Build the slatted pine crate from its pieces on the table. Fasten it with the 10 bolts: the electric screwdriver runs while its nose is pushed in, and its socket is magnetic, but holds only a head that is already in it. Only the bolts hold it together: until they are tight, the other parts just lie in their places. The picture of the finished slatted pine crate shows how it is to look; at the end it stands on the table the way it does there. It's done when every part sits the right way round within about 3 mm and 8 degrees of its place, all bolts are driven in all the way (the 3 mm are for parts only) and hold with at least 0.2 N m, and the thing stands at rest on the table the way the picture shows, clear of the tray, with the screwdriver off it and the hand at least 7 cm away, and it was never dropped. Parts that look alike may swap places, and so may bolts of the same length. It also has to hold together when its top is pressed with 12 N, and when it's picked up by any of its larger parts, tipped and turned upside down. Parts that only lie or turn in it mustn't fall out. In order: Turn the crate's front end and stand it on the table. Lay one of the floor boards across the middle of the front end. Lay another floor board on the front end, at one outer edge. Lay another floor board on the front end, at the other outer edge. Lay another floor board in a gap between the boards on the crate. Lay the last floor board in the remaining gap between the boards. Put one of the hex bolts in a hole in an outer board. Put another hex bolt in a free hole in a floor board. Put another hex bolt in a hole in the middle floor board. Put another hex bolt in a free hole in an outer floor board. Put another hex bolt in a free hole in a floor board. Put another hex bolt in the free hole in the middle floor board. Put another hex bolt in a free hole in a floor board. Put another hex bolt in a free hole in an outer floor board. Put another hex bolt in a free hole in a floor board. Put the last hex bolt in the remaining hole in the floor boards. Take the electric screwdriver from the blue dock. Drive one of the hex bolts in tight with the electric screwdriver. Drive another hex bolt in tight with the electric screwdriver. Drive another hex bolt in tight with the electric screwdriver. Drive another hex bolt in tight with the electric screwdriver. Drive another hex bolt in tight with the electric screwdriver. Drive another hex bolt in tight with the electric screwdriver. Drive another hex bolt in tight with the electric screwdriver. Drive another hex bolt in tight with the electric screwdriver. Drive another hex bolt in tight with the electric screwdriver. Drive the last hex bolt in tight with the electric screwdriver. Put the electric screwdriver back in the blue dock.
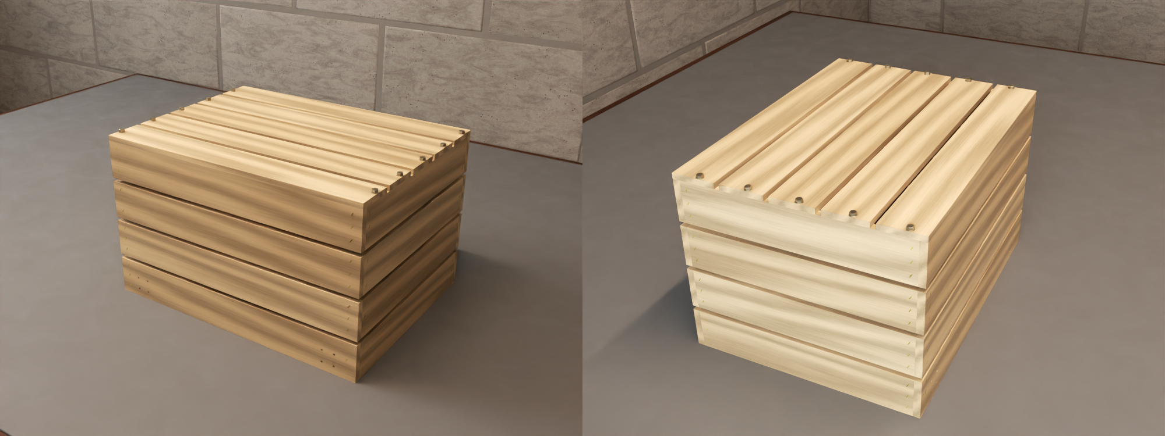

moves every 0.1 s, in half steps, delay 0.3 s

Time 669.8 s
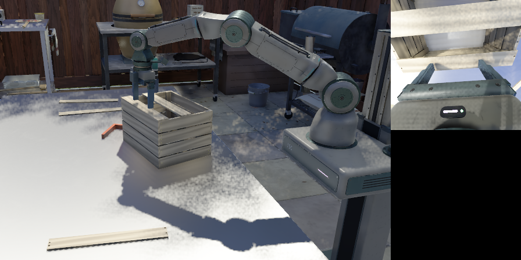C522 R453614598499600499558500419110e535540568

hold
hold
hold
hold
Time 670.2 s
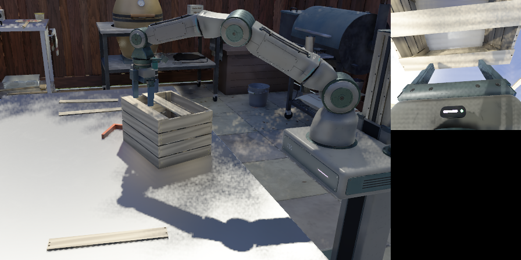C522 R453613598499600498558499419110e535539568

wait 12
R500502500
R500508500
R500516500
R500518500
R501518502
R501514502
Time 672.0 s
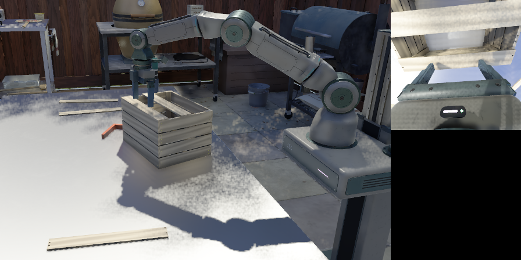C522 R453614598499600499558499419110e535540568

R501510502
hold
R502504499
hold
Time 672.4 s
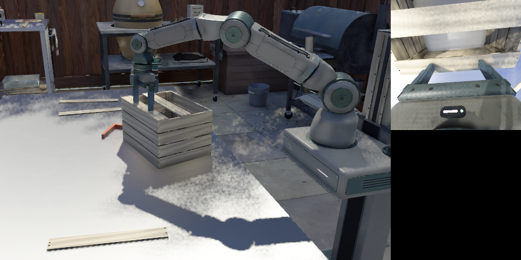C522 R453617598499600498558499419110e534541568

hold
R499502498
hold
hold
R498502501
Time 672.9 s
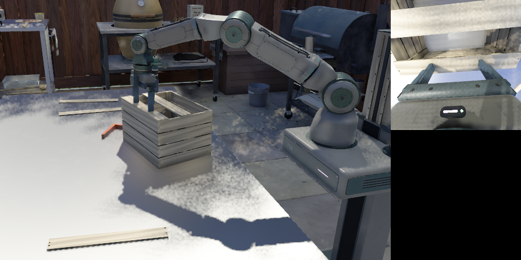C522 R453618598498600499558500419110e535540568

R497502500
R499502498
hold
R503502498
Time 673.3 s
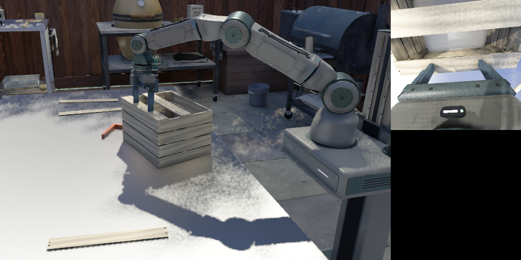C522 R453618598499600499558500419109e534541568

R504502499
R503502500
R499502498
R496502498
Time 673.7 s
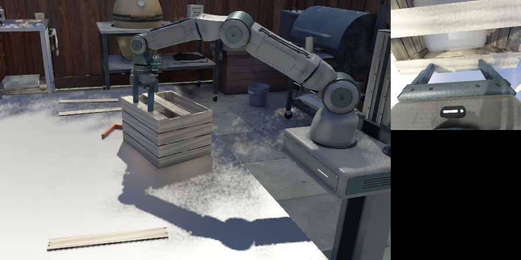C522 R453618598498600499558500419110e534541568

R499502498
R500502500
hold
R501500502
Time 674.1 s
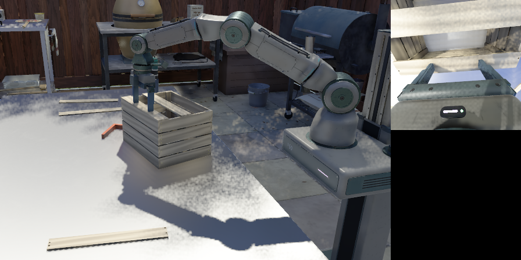C522 R453618598499600499558500419110e534541568

R501494502
R501484502
R500478500
R500478500
R500484500
